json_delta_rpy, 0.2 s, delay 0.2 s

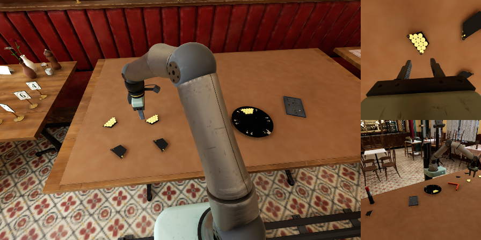R 561 264 66, 0 1 -100, -100 -3 0, 50. Base. Camera 9 141 652, 63 -8 -77, -12 -99 0

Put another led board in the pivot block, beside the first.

{"arm": {"position": {"x": 0.2, "y": -17.7, "z": -3.4}, "rotation": {"roll": -0.1, "pitch": 0.0, "yaw": 11.0}}}
